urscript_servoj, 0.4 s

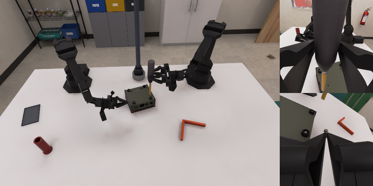R joints 30 23 106 88 61 25, 383 -74 130, -13 94 -32, 83 28 48, 2. L joints 37 2 113 101 57 63, 324 62 277, -5 -99 -9, -100 5 0, 35. Camera 974 6 810, -70 0 -71, 2 100 -2
servoj([0.5320, 0.3930, 1.8494, 1.5421, 1.0639, 0.4354]) # right
rq_move(247) # right
servoj([0.6411, 0.0413, 1.9743, 1.7574, 1.0007, 1.0996]) # left
rq_move(122) # left

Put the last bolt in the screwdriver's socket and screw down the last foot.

servoj([0.6623, 0.6150, 1.5762, 1.7124, 1.1156, 0.8268]) # right
rq_move(255) # right
servoj([0.6155, 0.0831, 1.7601, 1.6658, 0.9318, 1.2886]) # left
rq_move(160) # left
